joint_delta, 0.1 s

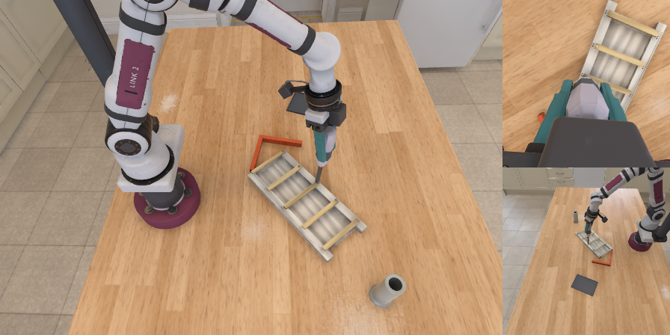R joints -11 21 108 -26 50 40, 407 39 930, 17 -12 -98, -57 -82 0, 33. Camera 282 -392 1489, -7 57 -82, 100 3 -6

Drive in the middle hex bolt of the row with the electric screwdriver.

R500505504500490507490
